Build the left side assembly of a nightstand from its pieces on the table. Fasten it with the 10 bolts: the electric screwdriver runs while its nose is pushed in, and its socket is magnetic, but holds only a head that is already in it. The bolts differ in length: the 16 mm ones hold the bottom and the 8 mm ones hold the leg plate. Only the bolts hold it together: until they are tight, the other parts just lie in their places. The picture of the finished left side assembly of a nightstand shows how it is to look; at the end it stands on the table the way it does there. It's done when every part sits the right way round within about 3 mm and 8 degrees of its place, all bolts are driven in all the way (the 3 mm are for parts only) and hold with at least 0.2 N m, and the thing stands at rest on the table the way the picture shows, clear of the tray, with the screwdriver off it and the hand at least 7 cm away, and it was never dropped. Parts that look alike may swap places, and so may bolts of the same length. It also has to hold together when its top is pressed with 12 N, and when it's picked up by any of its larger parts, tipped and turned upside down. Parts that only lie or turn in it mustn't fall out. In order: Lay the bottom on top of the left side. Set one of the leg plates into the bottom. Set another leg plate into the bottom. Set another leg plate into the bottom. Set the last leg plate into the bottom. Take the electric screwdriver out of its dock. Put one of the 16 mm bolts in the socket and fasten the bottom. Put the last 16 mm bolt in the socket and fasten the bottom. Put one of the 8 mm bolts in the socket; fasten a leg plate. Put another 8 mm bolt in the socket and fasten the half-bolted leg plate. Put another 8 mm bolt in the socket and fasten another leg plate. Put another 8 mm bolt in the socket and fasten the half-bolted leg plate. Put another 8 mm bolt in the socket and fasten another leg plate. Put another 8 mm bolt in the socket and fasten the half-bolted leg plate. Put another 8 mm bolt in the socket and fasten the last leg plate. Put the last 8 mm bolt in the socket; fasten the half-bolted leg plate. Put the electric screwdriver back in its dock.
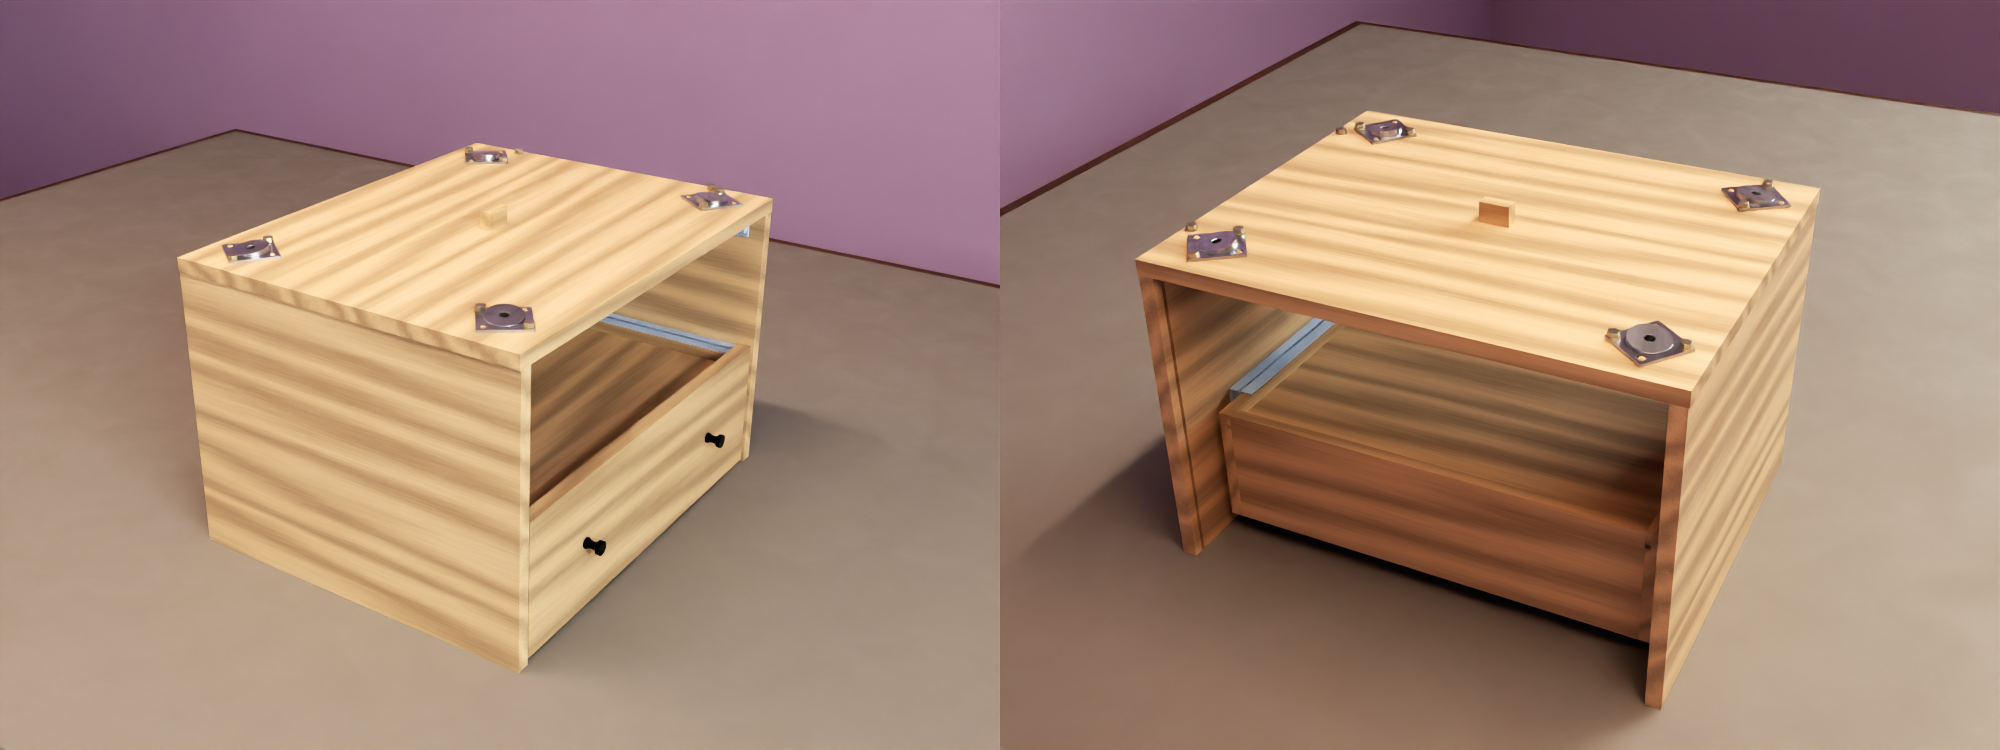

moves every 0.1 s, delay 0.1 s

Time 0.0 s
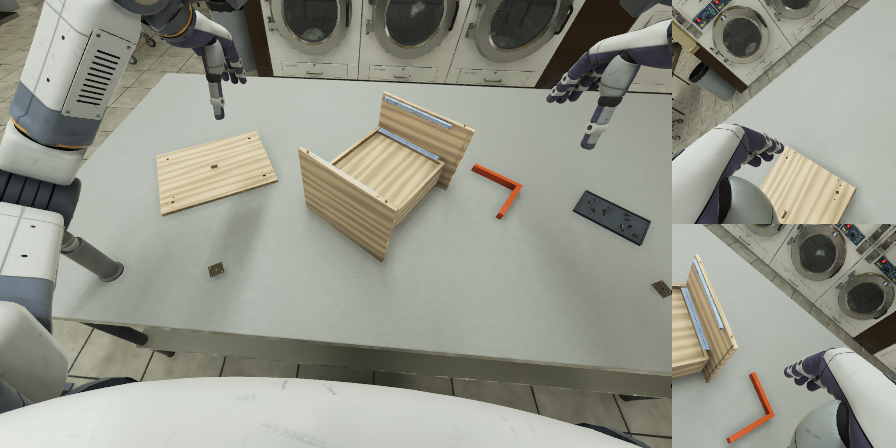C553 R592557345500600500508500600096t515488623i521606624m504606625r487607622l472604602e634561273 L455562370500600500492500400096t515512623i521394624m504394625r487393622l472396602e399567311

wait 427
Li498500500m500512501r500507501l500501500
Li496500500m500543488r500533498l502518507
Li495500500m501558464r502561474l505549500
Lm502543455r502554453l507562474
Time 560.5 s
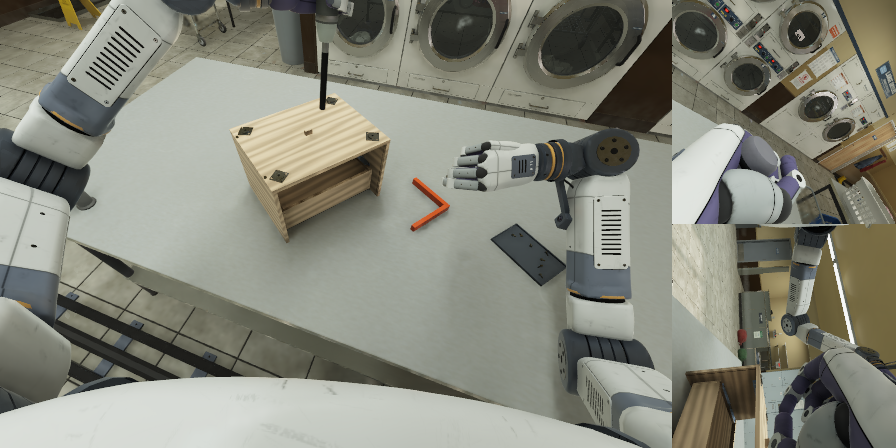C553 R551586342430553549429460442000t519541606i519554608m507544564r490542557l478541551e603612268 L518517357594503465465491407000t535435602i520461567m505462567r491467563l478469560e403561315

R465471499515489509500 L537481481497508502500m500492490l500490487
R465471499515489509500 L537481481497508501500e529482515
R465472500514489509500 L537482481497508501500
R465473500514489508500 L534487483498506502500
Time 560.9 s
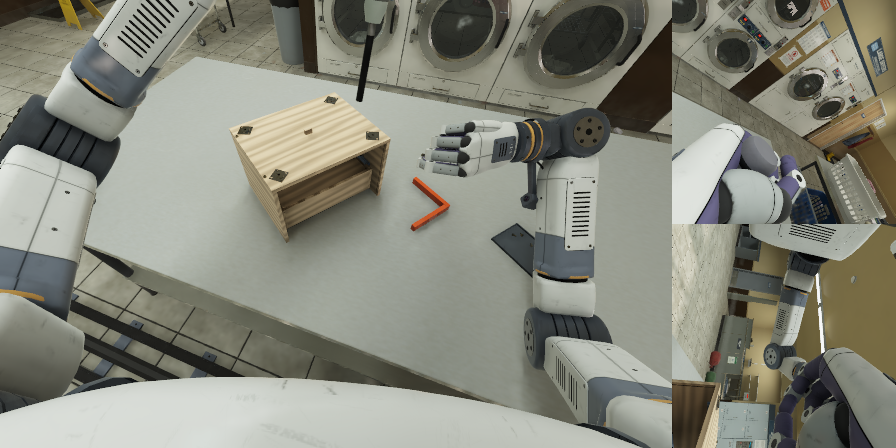C553 R535572341417533545445466424000t519541606i519554608m507544564r490543557l478541551e593612277 L534509348589502454455486412000t535435602i520461567m505462567r491467563l479469560e415553322

R469475500513490508500 L527493485498505502500
R475481500510492506500 L519501487499504501500
R483487500507495504500 L512507489499503501500
R492494500 L506512492
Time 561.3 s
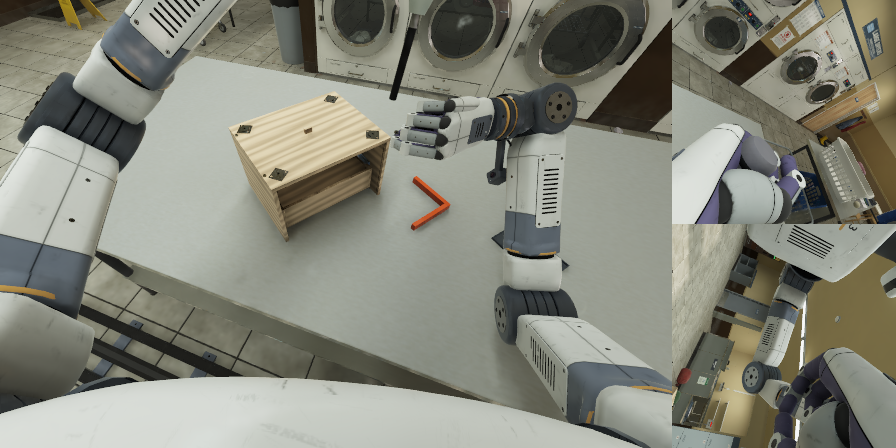C553 R524563341410518539458474413000t519541606i519554608m507544564r490542557l478541551e583610286 L543506343585502448449483416000t535435602i520461567m505462567r491467563l479469560e425549325

R497498499501499501500 L502514494500501500500r499490490
R500499499500500501500 L499514496l499490487
R500500500 L498512498
L498507499
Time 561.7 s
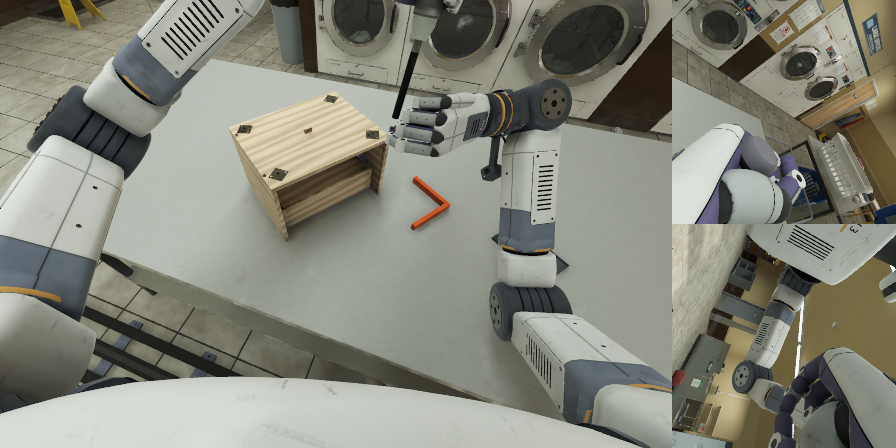C553 R522561341409515537460476412000t519541606i519554608m507544564r490542557l478541551e581610288 L545513340584502446448483417000t535435602i520461567m505462567r491468563l478469560e425553325

R500500500
hold
Ll500490487
Ri500497498
hold
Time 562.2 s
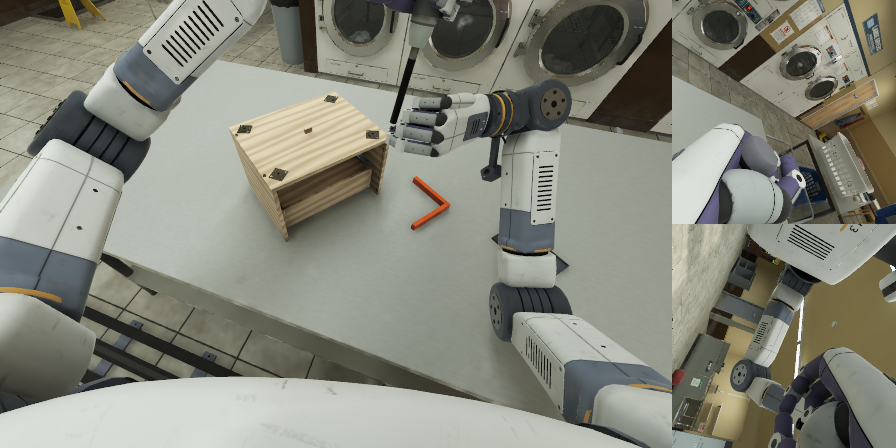C553 R522561341409515538460476412000t519541606i519554608m507544564r490542557l478541551e581610288 L544514340584502446448483417000t535435602i520461567m505462567r491468563l478469560e424554325

Ll499490487
Lt498496497
Lr498489491
hold
hold
Lr499489491
hold
hold
hold
Ll500490487
Lt499497498
hold
hold
Ll499490488
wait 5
Lt500496498
Lr499489491
hold
hold
Rt500504498
hold
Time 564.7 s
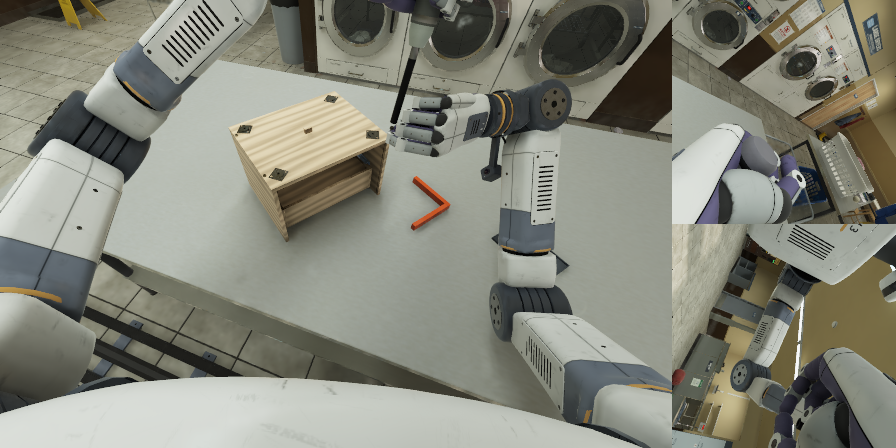C553 R522561341409515538460476412000t518541606i519554607m507544564r490543557l478541551e581610288 L544514340584502446447483417000t535435602i520461567m505462567r491467563l478469561e424554325

Ll500490487
hold
Lt499496497
hold
hold
hold
hold
Ll499490487
hold
hold
hold
Li501493490
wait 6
L500501500
L501503500
L501504500
